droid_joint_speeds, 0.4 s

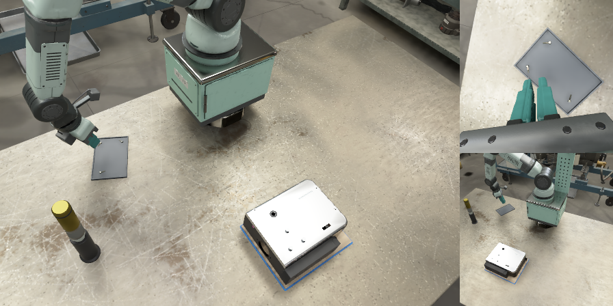R joints 79 53 -11 111 4 34 -27, -14 -412 63, -14 27 -95, 89 45 0, 10. Camera 662 -489 829, -46 40 -80, 57 82 8

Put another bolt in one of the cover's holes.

[0.08, 0.05, 0.00, -0.03, 0.02, -0.02, -0.03, 0.89]
